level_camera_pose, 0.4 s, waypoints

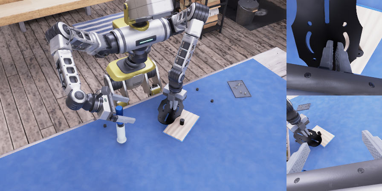R -58 768 755, 86 47 22, 24 0 -97, 104. L 156 1019 1025, 0 100 0, 83 0 -55, 7. Base. Camera 1854, 0 68 74, 100 0 0
R485692439586547522524500403104 L539755506500600500583500445007 B500500500

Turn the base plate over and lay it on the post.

L544755501499600500583500445000
